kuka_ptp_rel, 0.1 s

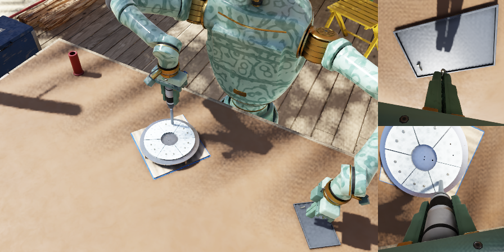R joints 130 38 -107 115 136 -96 102, 464 -143 173, 0 1 -100, 1 -100 -1, 33. L joints 112 63 -112 80 -94 81 88, 564 419 53, 6 -23 -97, 98 19 1, 2. Torso joints 200. Base. Camera 1157 340 976, -57 -34 -75, -51 86 0

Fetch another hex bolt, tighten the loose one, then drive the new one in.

R: PTP_REL {A1 0.03, A2 -0.01, A3 0.00, A4 0.05, A5 0.01, A6 0.00, A7 0.05}
R: GRIP(22.6)
L: PTP_REL {A1 -0.52, A2 0.87, A3 0.86, A4 1.16, A5 1.34, A6 -0.79, A7 -3.77}
L: GRIP(5.4)
